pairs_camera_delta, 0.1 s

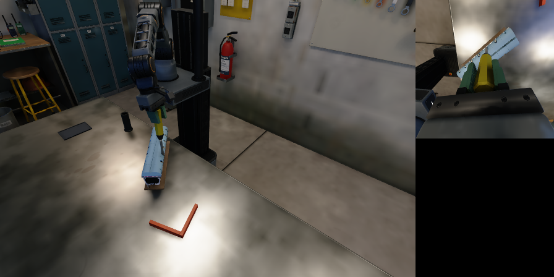R -185 -79 793, 16 83 53, -45 54 -71, 30. Base. Camera 1476, 2 -79 -62

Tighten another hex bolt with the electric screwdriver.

position x=+0 y=+5 z=+3 rotation rx=+0.0 ry=+0.0 rz=-0.2 grip=-15 | base forward=+0 left=+0 turn_left=+0.0
